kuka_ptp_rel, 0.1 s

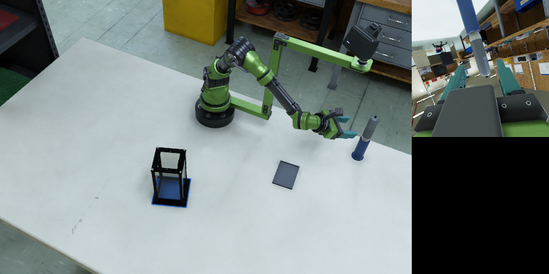R joints -44 32 33 106 67 46 49, 2 536 196, -61 68 -40, -77 -63 12, 60. Camera 1149 536 1326, -58 -29 -76, -46 89 1

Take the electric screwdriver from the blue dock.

PTP_REL {A1 -1.94, A2 1.87, A3 0.02, A4 -2.13, A5 -0.18, A6 -1.88, A7 -0.70}
